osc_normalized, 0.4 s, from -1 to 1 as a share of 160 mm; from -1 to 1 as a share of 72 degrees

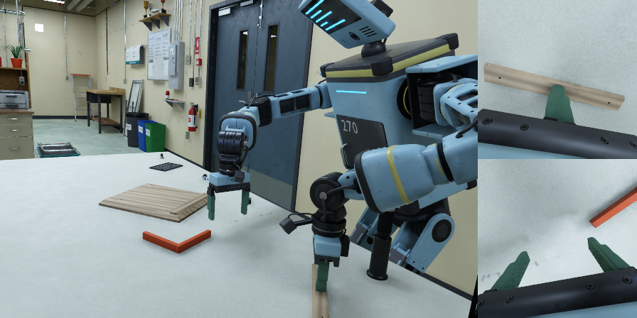R 521 30 54, -1 0 -100, 95 31 -1, 100. L 386 371 17, -1 0 -100, -40 -92 0, 0. Base. Camera 735 977 419, -24 -95 -20, -97 23 6

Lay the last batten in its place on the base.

[0.003, -0.002, 0.008, 0.000, 0.000, 0.000, -0.81, -0.002, -0.006, 0.000, 0.000, 0.000, 0.000, 1.00, 0.000, 0.000, 0.000]
